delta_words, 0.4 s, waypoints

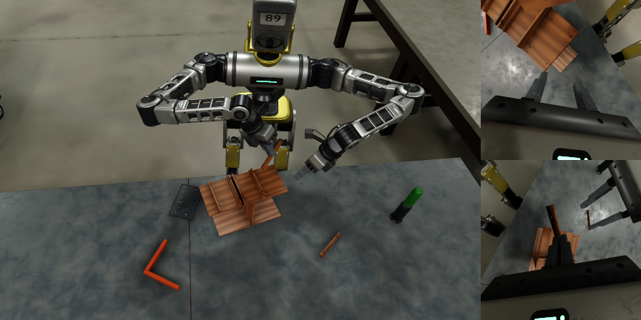R 125 833 698, 50 86 -8, 67 -44 -59, 3. L 233 879 650, -47 88 2, 58 29 76, 50. Base. Camera 1880, 2 78 62, 100 -3 0

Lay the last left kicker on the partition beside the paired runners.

R left 7 down 12 near 19 tipaway 12 cw 36 tipleft 12 close 3 L right 34 down 60 near 73 tipaway 13 ccw 33 tipright 12
